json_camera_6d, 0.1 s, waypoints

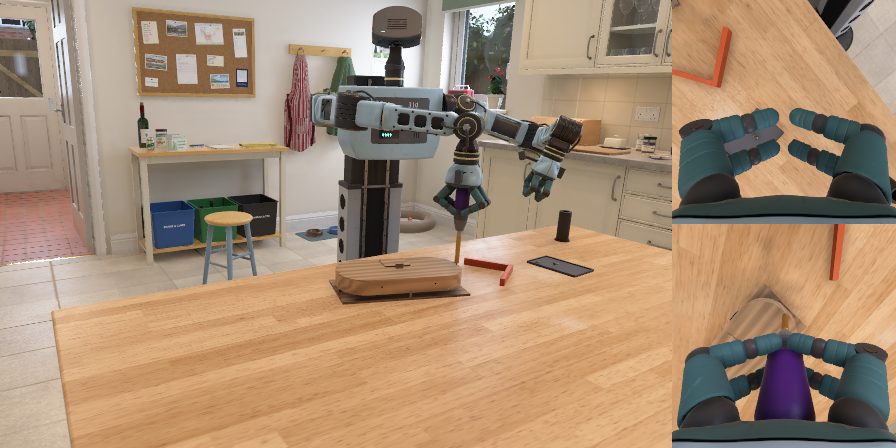R 304 -15 1275, -3 97 26, 85 16 -50, 3, tips 19 -9 107, 19 10 107, -19 14 108, -19 -13 108. L 565 -68 1527, -36 89 30, 20 -24 95, 8, tips 19 12 109, 19 -12 109, -19 -12 109, -19 12 109. Base. Camera 1228, 2 -97 -25
{"right": {"position": [0.304, -0.015, 1.275], "rotation": [0.523, -0.204, 0.827, 0.852, 0.163, -0.498], "gripper": 0.003, "thumb": [0.019, -0.009, 0.107], "index": [0.019, 0.010, 0.107], "middle": [-0.019, 0.014, 0.108], "ring": [-0.019, -0.013, 0.108]}, "left": {"position": [0.565, -0.068, 1.527], "rotation": [-0.912, -0.400, 0.088, 0.196, -0.239, 0.951], "gripper": 0.008, "thumb": [0.019, 0.012, 0.109], "index": [0.019, -0.012, 0.109], "middle": [-0.019, -0.012, 0.109], "ring": [-0.019, 0.012, 0.109]}, "base": [0.000, 0.000, 0.000]}

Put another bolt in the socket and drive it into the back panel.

{"right": {"position": [0.305, -0.016, 1.276], "rotation": [0.520, -0.209, 0.828, 0.854, 0.164, -0.494], "gripper": 0.000, "thumb": [0.019, -0.001, 0.100], "index": [0.019, -0.003, 0.095], "middle": [-0.019, -0.002, 0.095], "ring": [-0.019, 0.003, 0.095]}, "left": {"position": [0.566, -0.068, 1.527], "rotation": [-0.912, -0.400, 0.088, 0.196, -0.238, 0.951], "gripper": 0.008, "thumb": [0.019, 0.012, 0.109], "index": [0.019, -0.012, 0.109], "middle": [-0.019, -0.012, 0.109], "ring": [-0.019, 0.012, 0.109]}, "base": [0.000, 0.000, 0.000]}
